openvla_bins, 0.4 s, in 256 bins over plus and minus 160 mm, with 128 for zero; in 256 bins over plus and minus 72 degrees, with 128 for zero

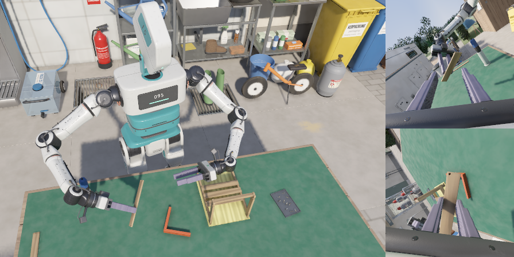R -270 358 1319, 80 35 48, -54 10 83, 29. L -68 233 1367, -94 25 -22, -28 -27 92, 57. Base. Camera 1395, 4 -70 -71

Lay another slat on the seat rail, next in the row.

181 96 141 156 144 119 39 112 134 123 119 119 136 113 128 128 128
